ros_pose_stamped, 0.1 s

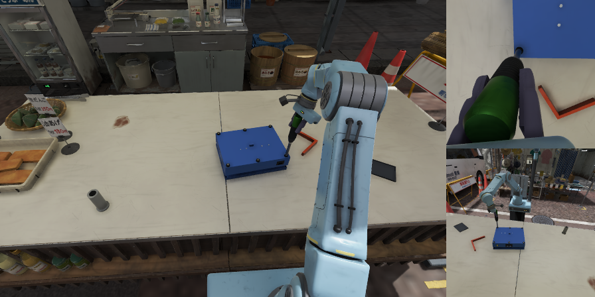R 647 -125 251, -12 32 -94, 94 34 -1, 30. Base. Camera 20 180 781, 69 -4 -72, -6 -100 0
pose: {position: {x: 0.6467, y: -0.1253, z: 0.2514}, orientation: {x: -0.566, y: -0.807, z: -0.095, w: 0.143}}
gripper: {position: 0.0304}
base: {forward: 0.0000, left: 0.0000, turn_left: 0.000}

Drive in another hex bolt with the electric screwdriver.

pose: {position: {x: 0.6459, y: -0.1261, z: 0.2470}, orientation: {x: -0.566, y: -0.807, z: -0.091, w: 0.144}}
gripper: {position: 0.0001}
